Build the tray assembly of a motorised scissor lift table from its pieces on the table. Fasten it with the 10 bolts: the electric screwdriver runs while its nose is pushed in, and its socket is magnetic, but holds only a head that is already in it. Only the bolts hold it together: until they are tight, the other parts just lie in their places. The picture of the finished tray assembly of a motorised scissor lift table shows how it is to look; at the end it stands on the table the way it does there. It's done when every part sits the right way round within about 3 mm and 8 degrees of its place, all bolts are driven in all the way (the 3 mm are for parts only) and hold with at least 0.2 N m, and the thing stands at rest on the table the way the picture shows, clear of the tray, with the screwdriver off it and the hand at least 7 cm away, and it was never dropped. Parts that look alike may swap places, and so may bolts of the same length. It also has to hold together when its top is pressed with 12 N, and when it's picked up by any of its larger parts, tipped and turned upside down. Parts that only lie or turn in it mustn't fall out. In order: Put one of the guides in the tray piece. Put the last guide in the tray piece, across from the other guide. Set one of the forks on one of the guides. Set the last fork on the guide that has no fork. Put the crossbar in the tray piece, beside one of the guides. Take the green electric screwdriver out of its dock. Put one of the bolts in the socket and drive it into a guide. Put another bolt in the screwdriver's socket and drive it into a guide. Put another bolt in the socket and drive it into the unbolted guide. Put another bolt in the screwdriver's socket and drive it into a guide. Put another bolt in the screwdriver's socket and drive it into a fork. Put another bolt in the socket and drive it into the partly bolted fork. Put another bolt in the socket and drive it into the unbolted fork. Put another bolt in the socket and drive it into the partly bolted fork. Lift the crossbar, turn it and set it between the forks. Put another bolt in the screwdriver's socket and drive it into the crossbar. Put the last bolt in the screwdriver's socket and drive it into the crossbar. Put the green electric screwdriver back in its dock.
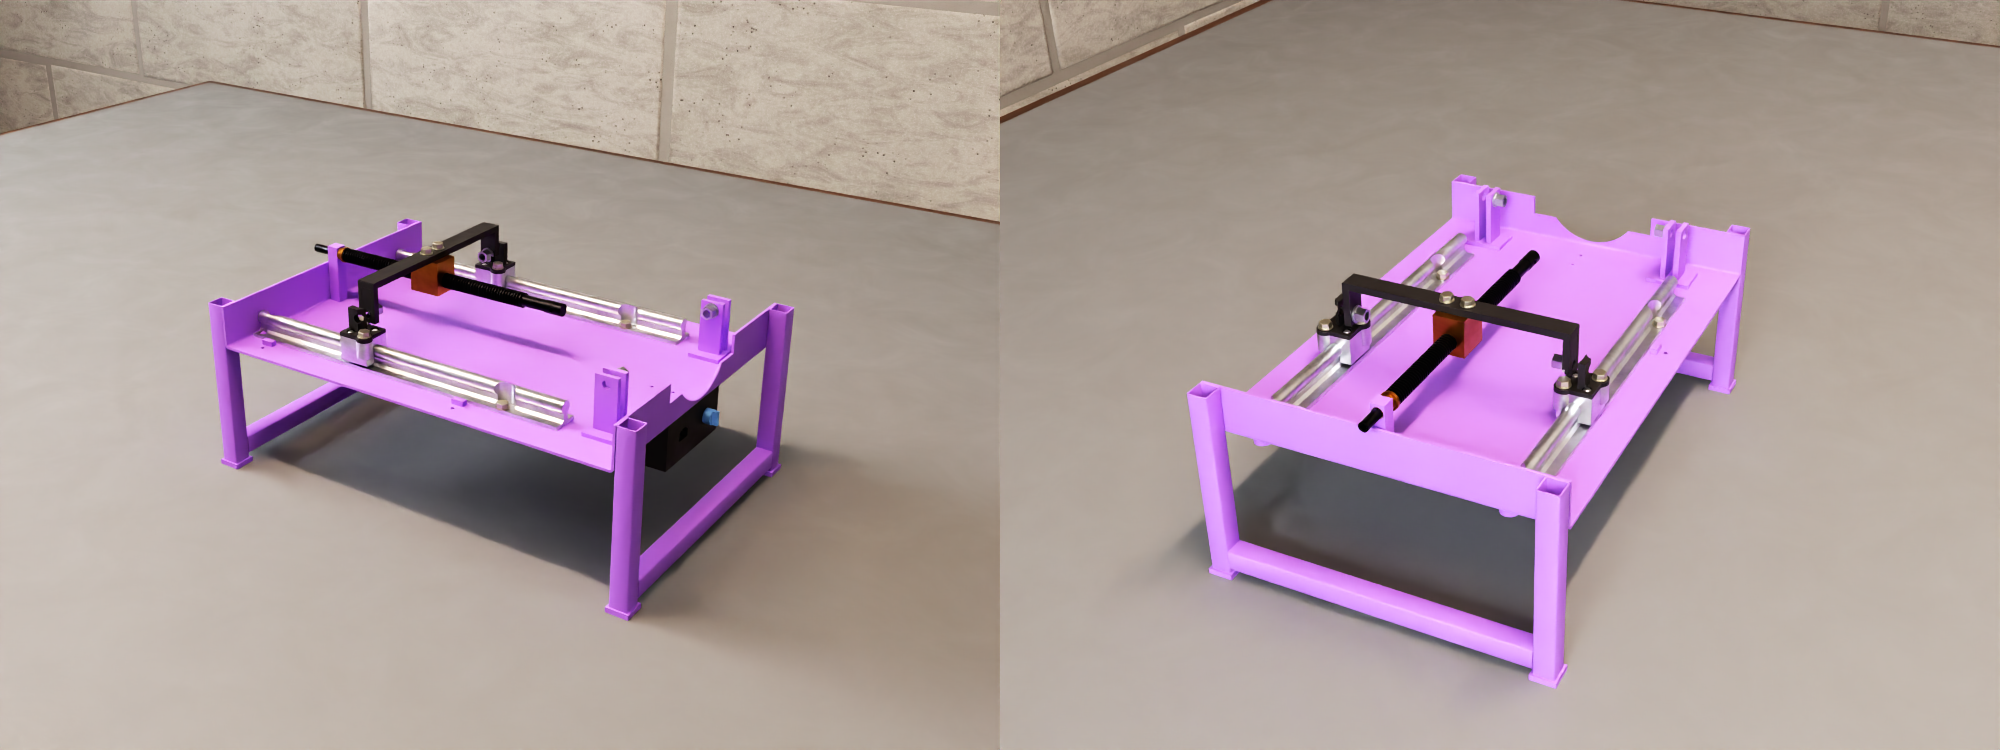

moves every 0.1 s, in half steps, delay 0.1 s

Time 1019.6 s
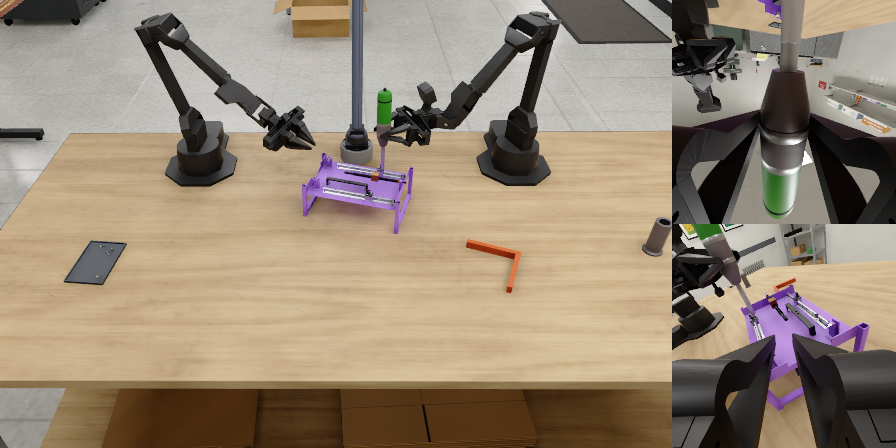C539 R481700578579530446438528426015 L527686567410499457543497410036

hold
hold
hold
hold
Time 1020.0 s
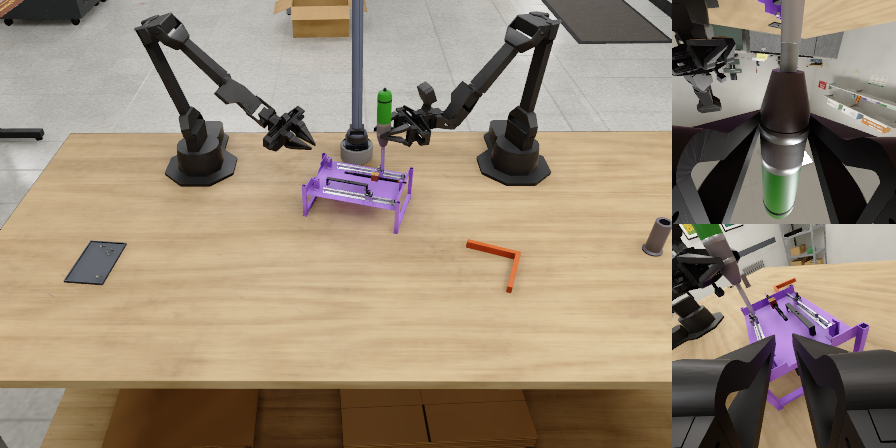C539 R481700578579530446438528426015 L527686567410499457543497410036

hold
hold
hold
hold
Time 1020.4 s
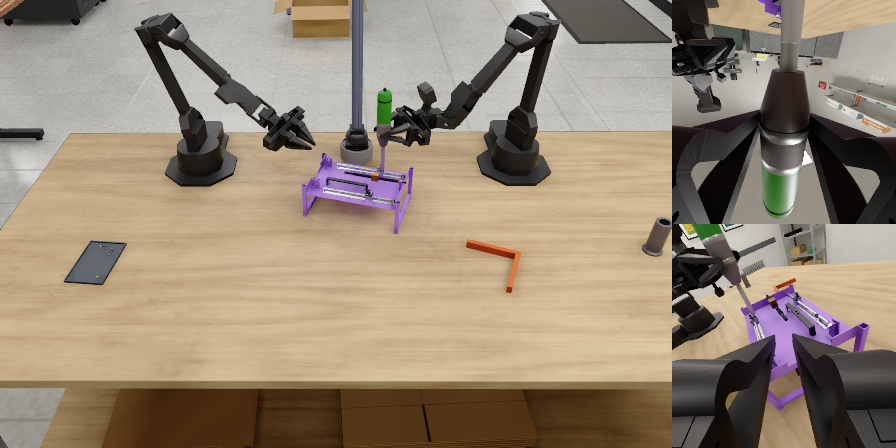C539 R481700578579530446438528426015 L527686567410499457543497410036

hold
hold
hold
hold
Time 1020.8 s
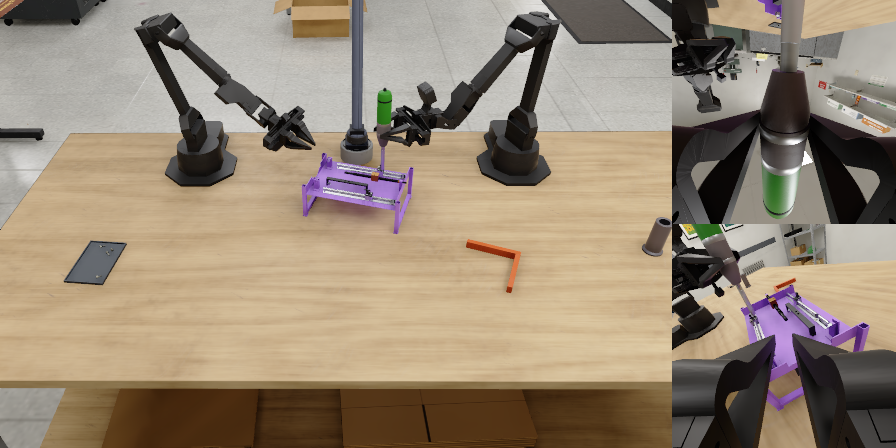C539 R481700578579530446438528426015 L527686567410499457544497410036

hold
hold
hold
hold
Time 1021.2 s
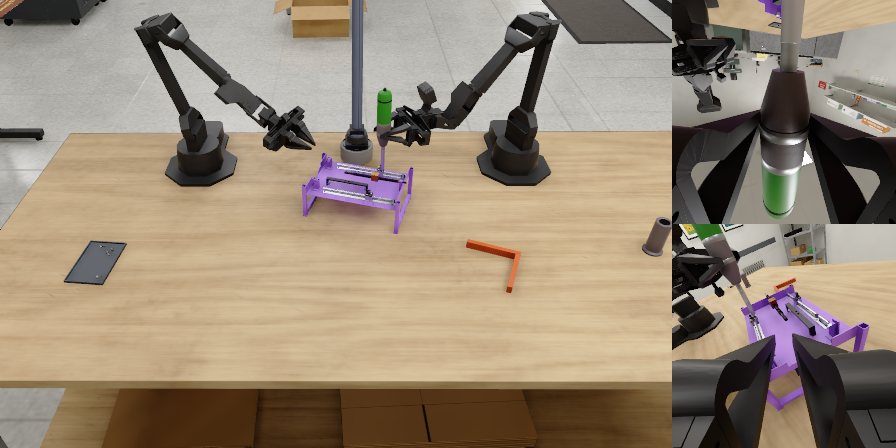C539 R481700578579530446438528426015 L527686567410499457544497410036

hold
hold
hold
hold
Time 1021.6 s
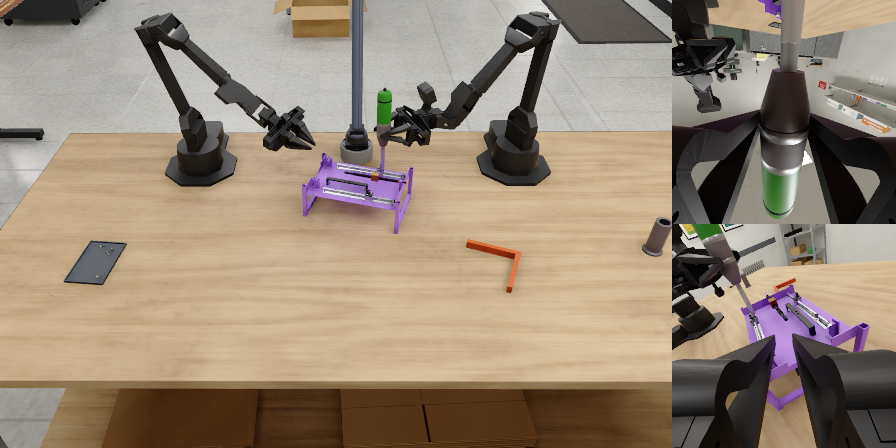C539 R481700578579530446438528426015 L527686567410499457544497410036

hold
hold
hold
hold
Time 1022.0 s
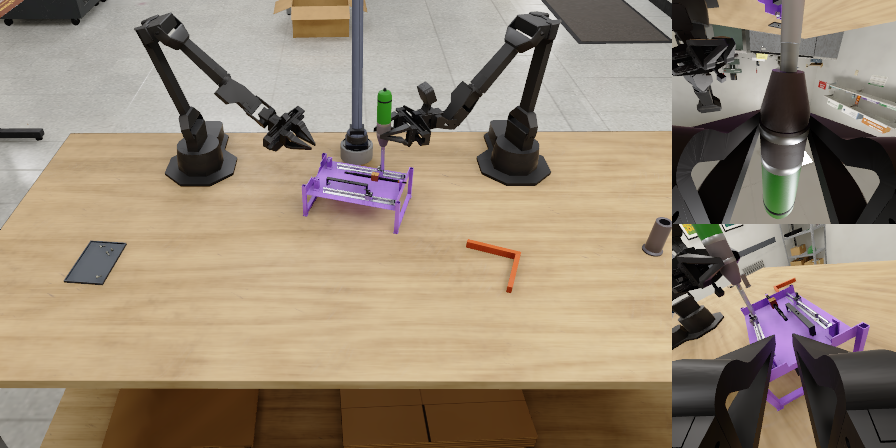C539 R481700578579530446438528426015 L527686567410499457544497410036

hold
hold
hold
hold
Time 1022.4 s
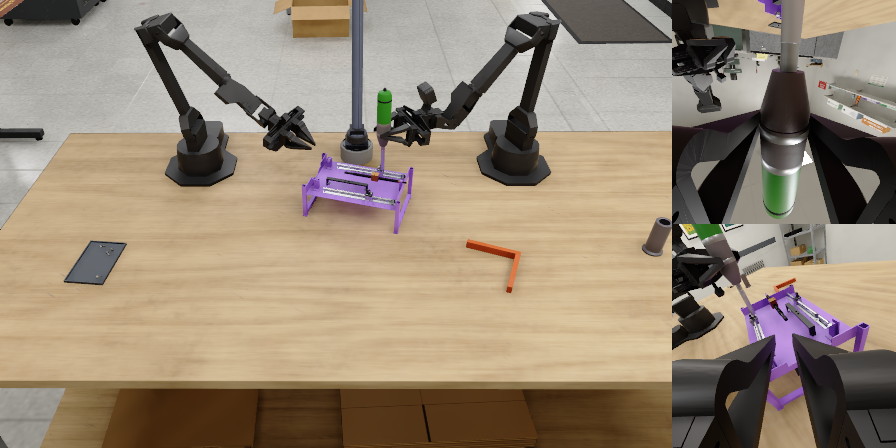C539 R481700578579530446438528426015 L527686567410499457544497410036

hold
hold
hold
hold
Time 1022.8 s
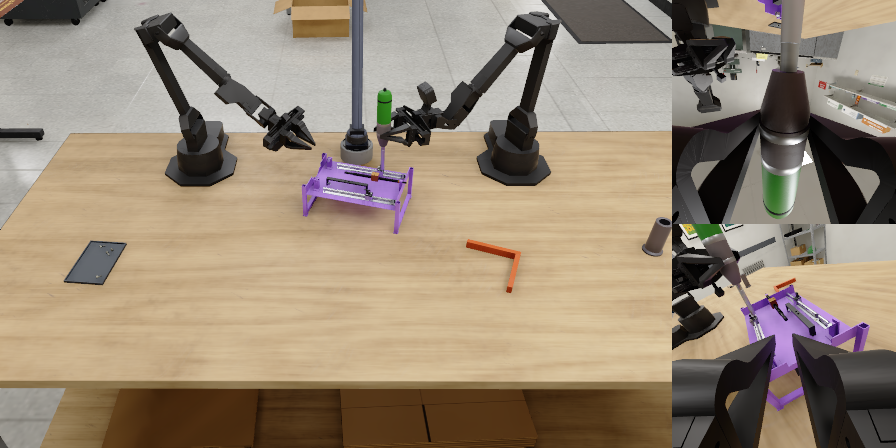C539 R481700578579530446438528426015 L527686567410499457544497410036

hold
hold
hold
hold
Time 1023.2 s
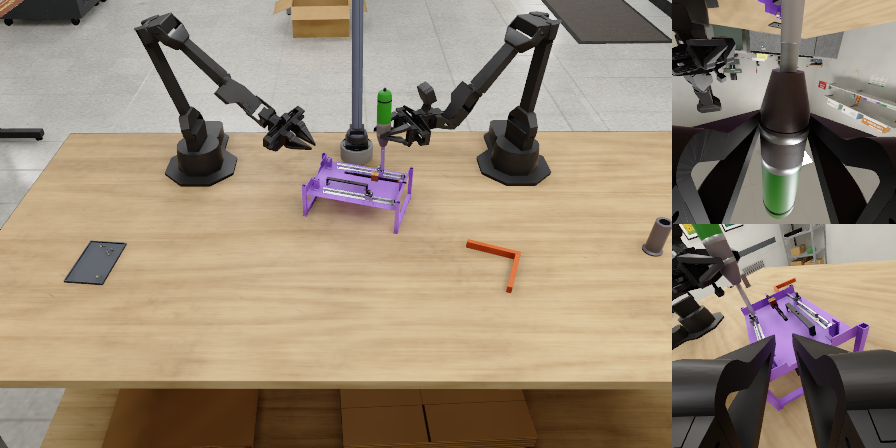C539 R481700578579530446438528426015 L527686567410499457544497410036

hold
hold
hold
hold
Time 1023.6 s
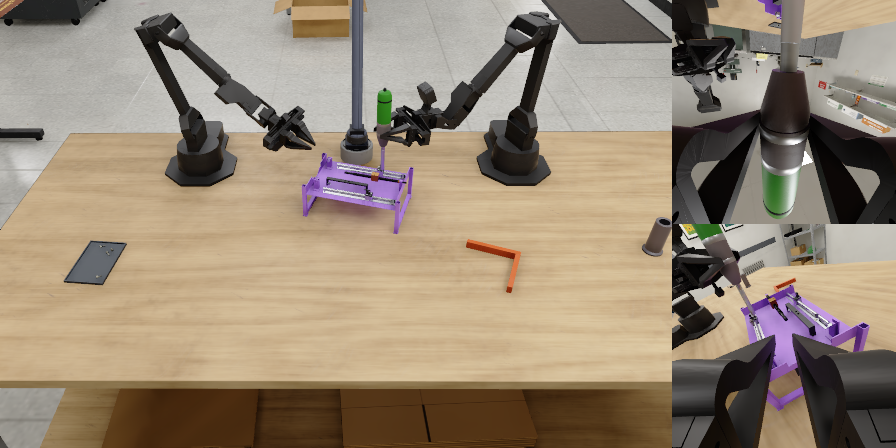C539 R481700578579530446438528426015 L527686567410499457544497410036

hold
hold
hold
hold
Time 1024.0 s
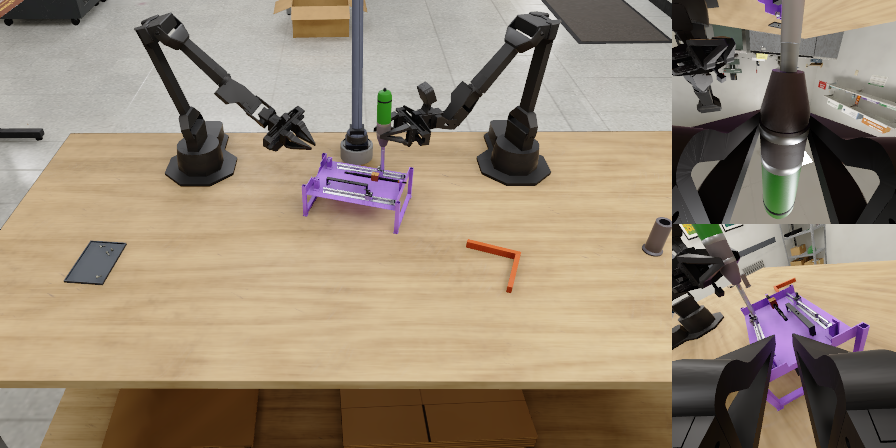C539 R481700578579530446438528426015 L527686567410499457544497410036

hold
hold
hold
hold
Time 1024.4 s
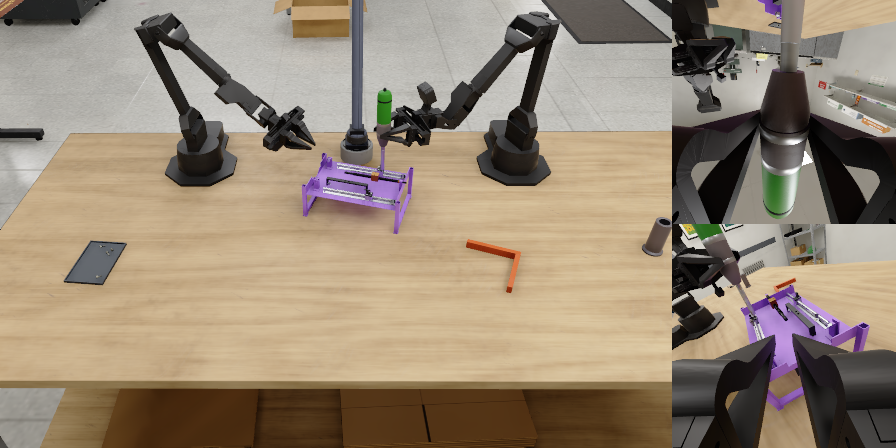C539 R481700578579530446438528426015 L527686567410499457544497410036

hold
hold
hold
hold
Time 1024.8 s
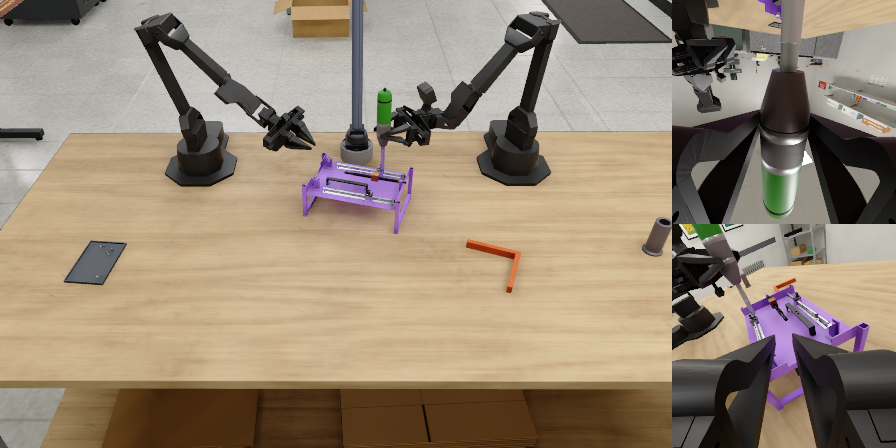C539 R481700578579530446438528426015 L527686567410499457544497410036

hold
hold
hold
hold
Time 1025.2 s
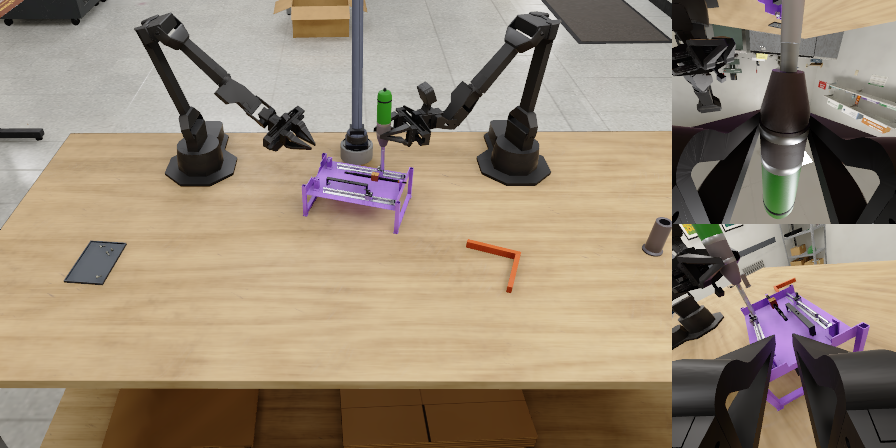C539 R481700578579530446438528426015 L527686567410499457544497410036

hold
hold
hold
hold
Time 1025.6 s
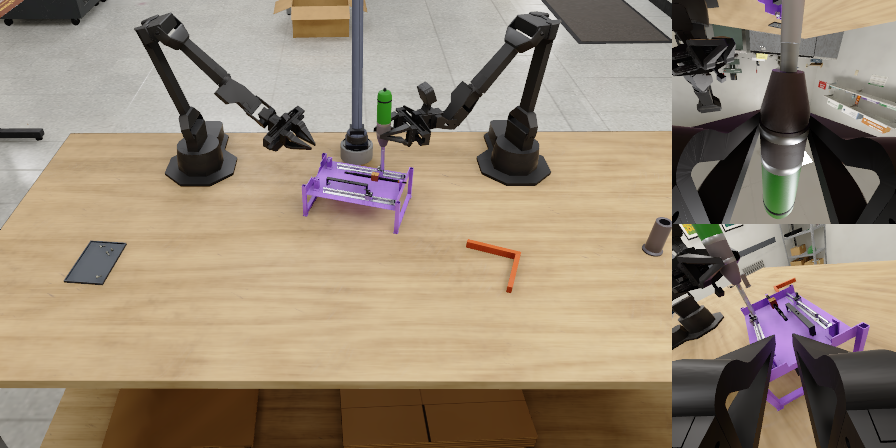C539 R481700578579530446438528426015 L527686567410499457544497410036

hold
hold
hold
hold
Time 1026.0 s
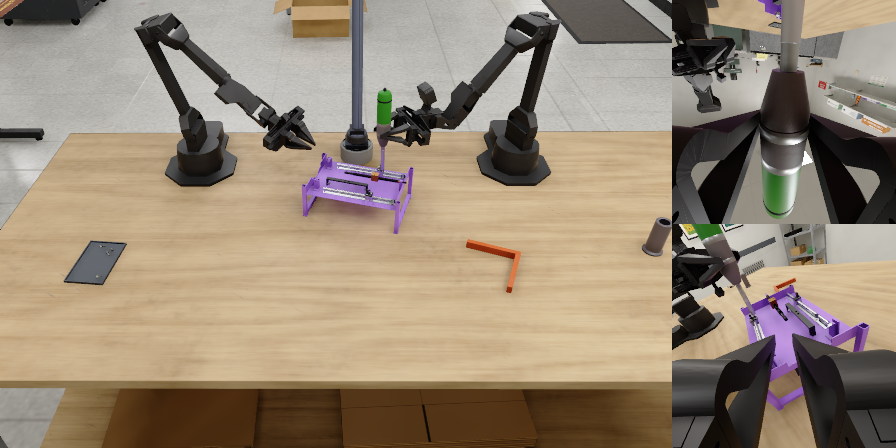C539 R481700578579530446438528426015 L527686567410499457544497410036

hold
hold
hold
hold
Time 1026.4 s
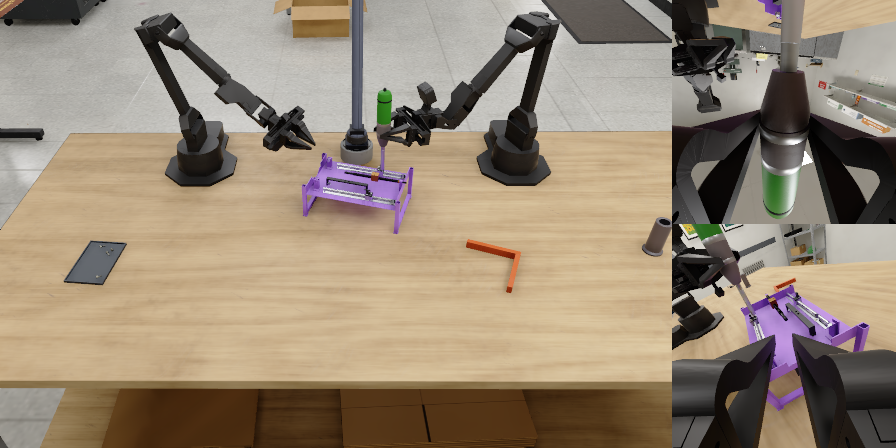C539 R481700578579530446438528426015 L527686567410499457544497410036

hold
R502488498500500496503
R502488486504508494500 L498492500498500502500
R501488470510516490495 L498500500
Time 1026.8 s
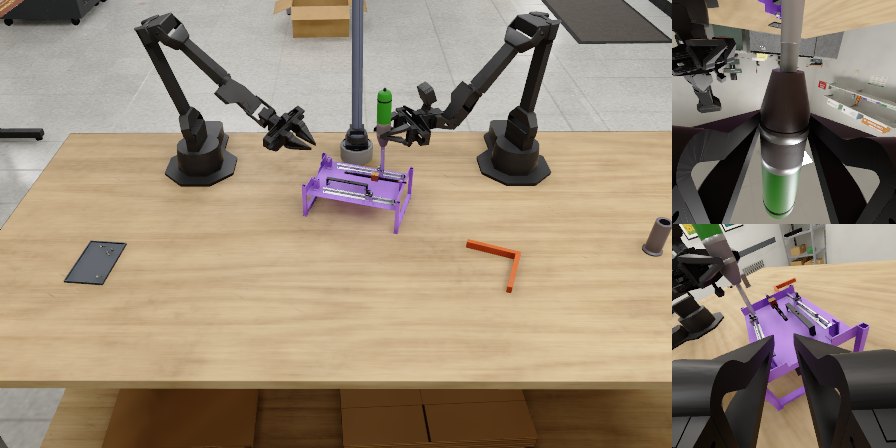C539 R481700578578530445438529427018 L527686567410499457544497410036

R494486446519530481500 L500506500498500500500
R487482422527542473497 L500508502500500498500
R475480403535556465500 L500508502
R464478387539564459500 L500508500
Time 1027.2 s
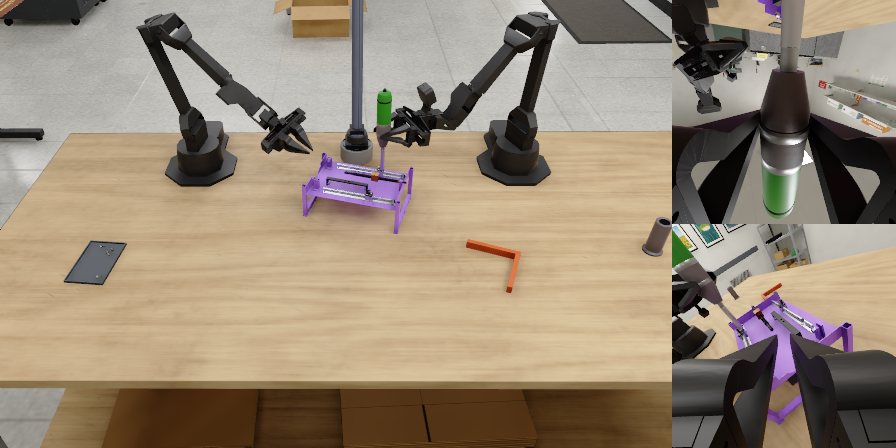C539 R478700568570530435429545445011 L527687567410498456544497410036

R454480382540570453500 L500510500
R444482380538574449500
R436486384536576445500 L500510500
R430488390532576445503 L500510500500500496500
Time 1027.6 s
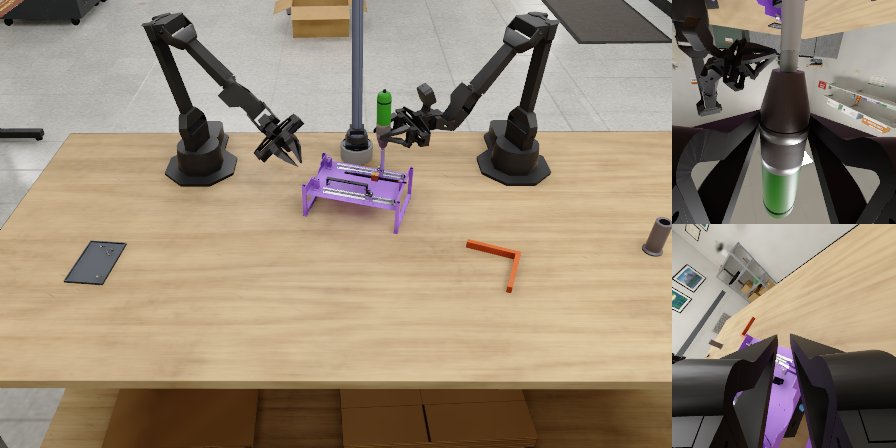C539 R470699550548532418431572488011 L527687567410498456544497410036

R424490397530576443500 L500512500
R419492401526576443497
R413496407524576441500 L502514502
R409498413520578441500
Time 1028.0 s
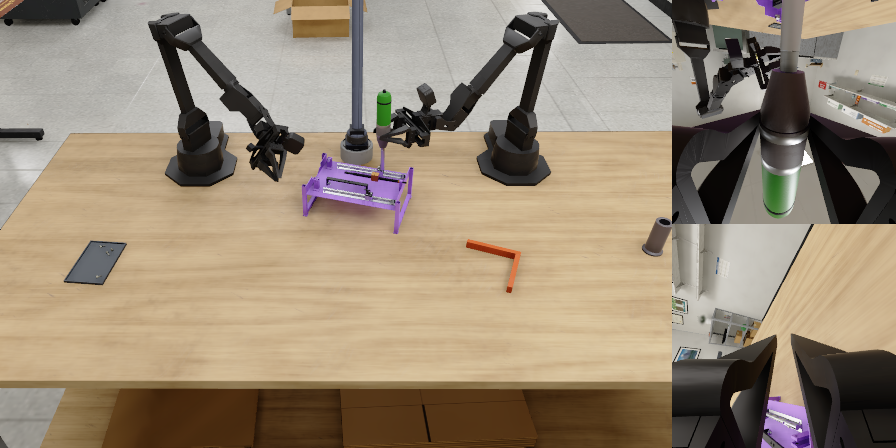C539 R456700534522537410459588526009 L527687567410499456544497410036

R405500421518578439500 L502514502
R404502429514578439500
R400502435510578440500
R400504441508580440500 L502514500502500496500
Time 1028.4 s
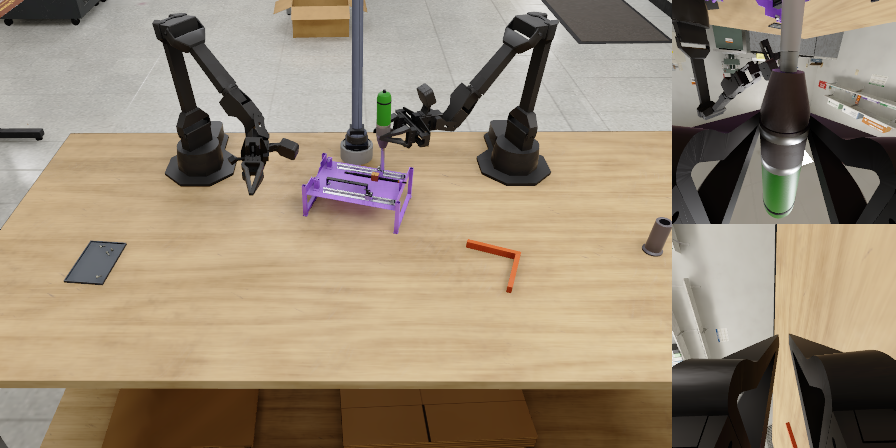C539 R441702523495544410505590543009 L527688567410498457544496410036

R398506449506580442500
R398508455502580442500 L502516500
R401510463500582442500
R401510467498582442500
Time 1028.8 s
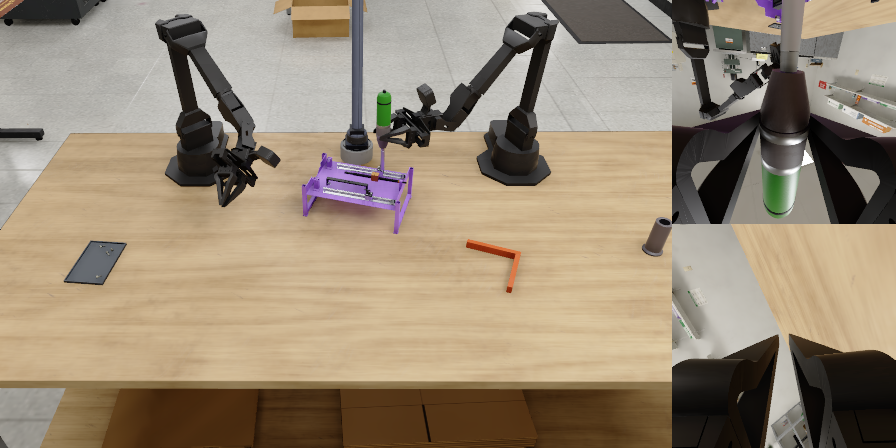C539 R424705516472552419551579534009 L527688567410498457544496410036

R403512473494582444500
R405512479492584446500
R408514487490584448500
R412516491490584448500
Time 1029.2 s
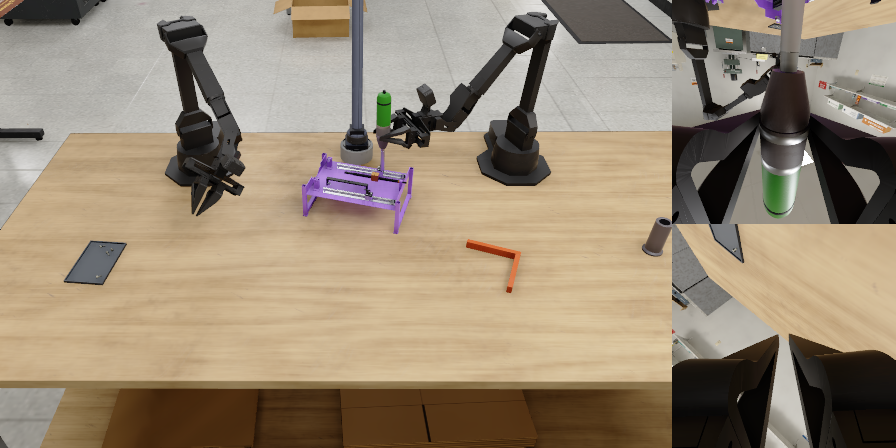C539 R410708514457561433578562506009 L527688567410499457544496410036

R414518495488584450500 L502514500
R416518497486586450500
R420518501484588453500
R424518503484588455500 L502514500
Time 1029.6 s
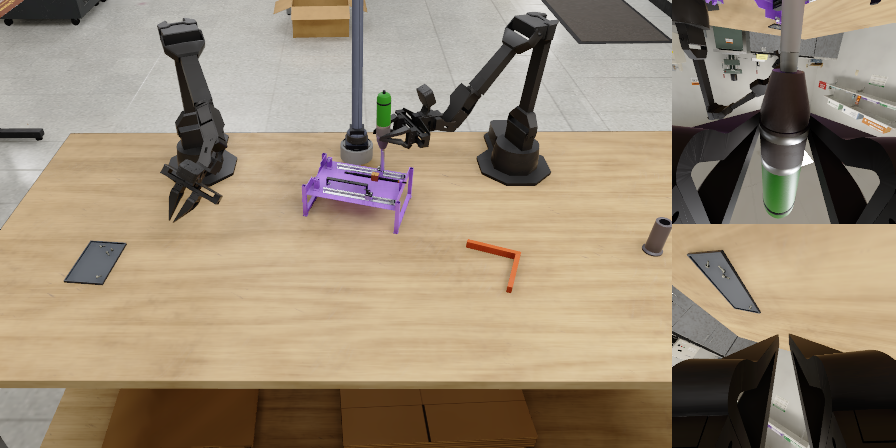C539 R395713514447572455584535457009 L527688567410499457543496410036

R428516504485588457500
R432516504483588459500 L502516500
R436514506483588461500
R440514506481588461500
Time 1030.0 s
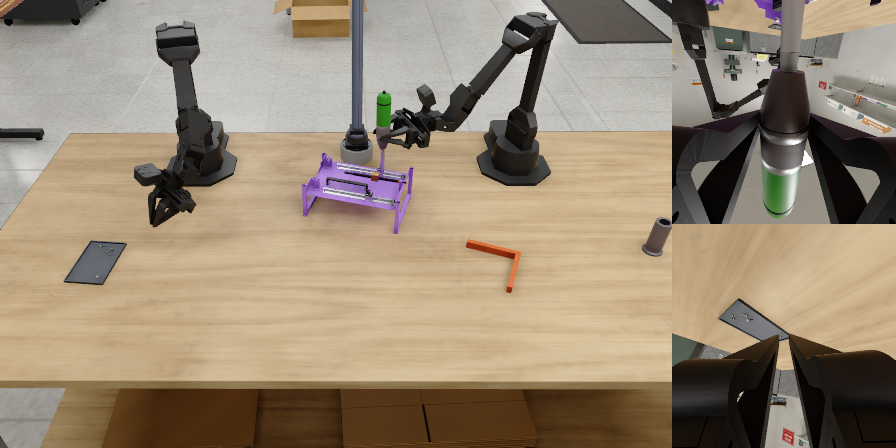C539 R383717516448582476558513419009 L527688567410498457544496410036

R444512506483588463500
R446510506481590463500 L502516500
R450510506483590465500
R452508504483590465500
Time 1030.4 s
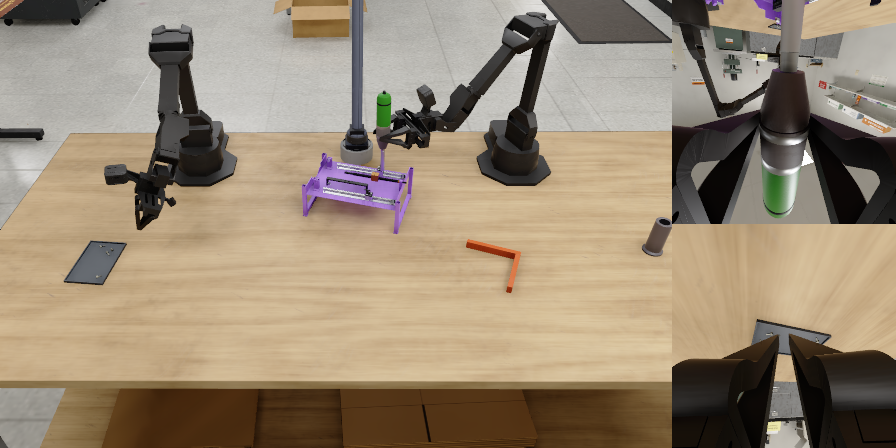C539 R374721518458590492512497401009 L527688567410498457544496410036

R452506502483590465500
R454504500483590467500
R454502498483592467500
R456502494485592466500
